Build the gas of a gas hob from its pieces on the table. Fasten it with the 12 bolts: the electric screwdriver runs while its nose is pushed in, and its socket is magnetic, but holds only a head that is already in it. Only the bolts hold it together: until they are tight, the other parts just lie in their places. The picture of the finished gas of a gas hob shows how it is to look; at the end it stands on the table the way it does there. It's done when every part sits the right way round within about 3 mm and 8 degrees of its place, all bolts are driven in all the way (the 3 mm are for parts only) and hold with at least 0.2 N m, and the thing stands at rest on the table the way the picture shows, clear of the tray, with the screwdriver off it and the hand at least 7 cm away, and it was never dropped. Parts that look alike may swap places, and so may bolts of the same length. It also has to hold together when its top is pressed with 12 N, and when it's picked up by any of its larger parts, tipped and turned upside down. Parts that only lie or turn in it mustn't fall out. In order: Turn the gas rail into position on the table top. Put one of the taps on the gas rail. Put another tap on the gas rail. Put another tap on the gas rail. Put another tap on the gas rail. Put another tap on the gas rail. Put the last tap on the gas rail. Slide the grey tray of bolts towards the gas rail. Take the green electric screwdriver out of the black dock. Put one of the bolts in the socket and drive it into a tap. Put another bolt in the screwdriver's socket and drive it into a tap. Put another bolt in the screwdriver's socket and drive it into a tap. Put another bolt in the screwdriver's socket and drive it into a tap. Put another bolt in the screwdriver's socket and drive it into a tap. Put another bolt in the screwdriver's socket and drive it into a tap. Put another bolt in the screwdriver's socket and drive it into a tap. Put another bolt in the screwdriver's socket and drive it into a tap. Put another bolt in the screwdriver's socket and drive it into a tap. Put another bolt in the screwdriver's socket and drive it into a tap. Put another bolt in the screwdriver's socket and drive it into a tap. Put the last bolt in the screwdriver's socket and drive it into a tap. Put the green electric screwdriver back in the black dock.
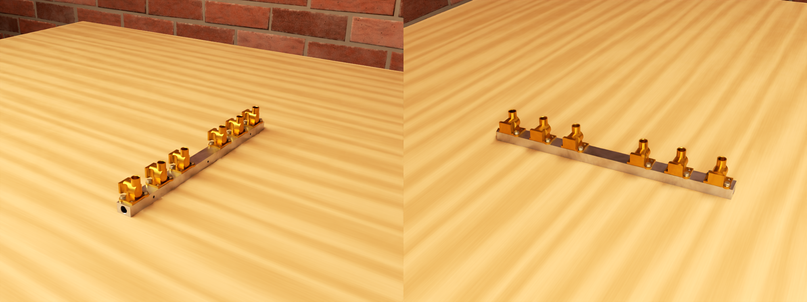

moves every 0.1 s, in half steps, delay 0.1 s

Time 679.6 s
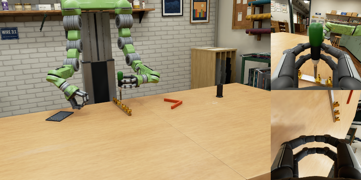C515 R422605580568571484571430493000t518491629i518506627m482507628r482493628e384554668 L474580613414500448448489585022t519518645i518480645m482481645r482518645e493555710

R456500487463436546500 Li499544473m499543473r499456471
R456500487467432545500 Li499544473m499543473r499456471
R455500489472428545500 Li499544473m499543473r499456471
R454500491476424544500m500501500 Li499544473m499543473r499456471
R457502490480424541500 Li499544473m499543473r499456471
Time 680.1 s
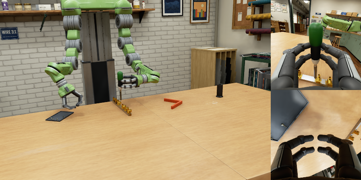C515 R410606576542591493576469558008t518488630i518512631m482511630r482489630e385551659 L474580613414500448448489585022t519518645i518480645m482481645r482518645e493555710

R457504490482424540500 Li499544473m499543473r499456471
R461506491485428539500 Li499544473m499543473r499456471
R470518495488444532500 Li499544473m499543473r499456471
R480530496491462522500 Lm499543473r499456471
R491536501496482511500 Lm499543473r499456471
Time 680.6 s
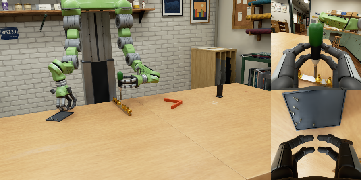C515 R399609574513599497533498594008t518488630i518512631m482512630r482488630e388548653 L474580613414500448448489585022t519518645i518480645m482481645r482518645e493555710

R497530503 Lm499543473r499456471
R499518504499500502500 Lm499543473r499456471
R499506504 Lm499543473r499456471
Lm499543473r499456471
Lm499543473r499456471
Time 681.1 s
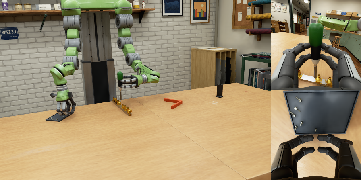C515 R398615574510599497528500596008t518488630i518512631m482512630r482488630e389549653 L474580613414500448448489585022t519518645i518480645m482481645r482518645e493555710

Lm499543473r499456471
Lm499543473r499456471
Lm499543473r499456471
Lm499543473r499456471
Lm499543473r499456471
Li499544472m499543473r499456471
Li499544472m499543473r499456471
Lm499543473r499456471
Lm499543473r499456471
Lm499543473r499456471
Lm499543473r499456471
Lm499543473r499456471
L493500502m499543473r499456471
L485502501m499543473r499456471
L479508498m499543473r499456471
L479512498m499543473r499456471
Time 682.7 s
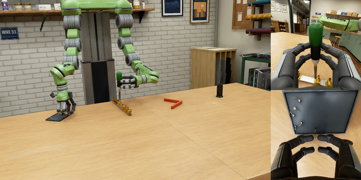C515 R398615574510599496528501596008t518488630i518512631m482512630r482488630e389549653 L472581613414500448449489585022t519518645i518481645m482481645r482518645e492555710

L487514499m499543473r499456471
L496512500m499543473r499456471
L500506500m499543473r499456471
Lm499543473r499456471
Lm499543473r499456471
